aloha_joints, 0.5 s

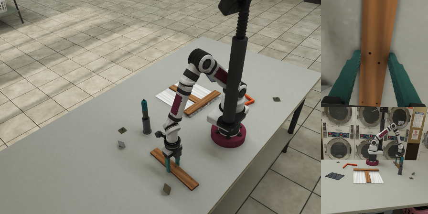R joints -77 39 119 -7 26 -102, 76 335 13, 0 0 -100, -12 -99 0, 44. Camera -442 906 975, 55 -55 -62, -73 -68 -5
[-1.349, 0.680, 2.076, -0.118, 0.449, -1.780, 0.54]

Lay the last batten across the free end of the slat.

[-1.271, 0.595, 2.132, -0.123, 0.481, -1.808, 0.42]
